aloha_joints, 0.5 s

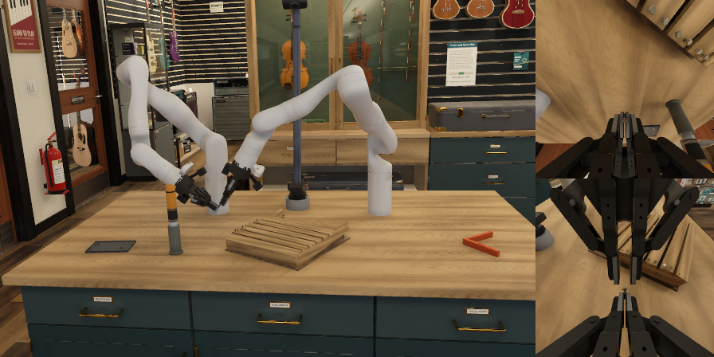R joints -55 44 -29 127 -34 48 150, 340 -277 115, 0 79 -61, 100 0 0, 2. L joints 21 56 -64 93 61 38 167, 340 -228 141, 0 -50 -87, 100 0 0, 14. Camera 2002 176 633, -96 -14 -24, -14 99 -4
[0.367, 0.977, -1.120, 1.619, 1.064, 0.658, 2.919, 0.17, -0.967, 0.774, -0.502, 2.209, -0.599, 0.829, 2.617, 0.02]

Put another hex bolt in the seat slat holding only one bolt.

[0.387, 1.000, -1.105, 1.601, 1.071, 0.652, 2.918, 0.17, -0.967, 0.774, -0.502, 2.209, -0.599, 0.830, 2.617, 0.00]
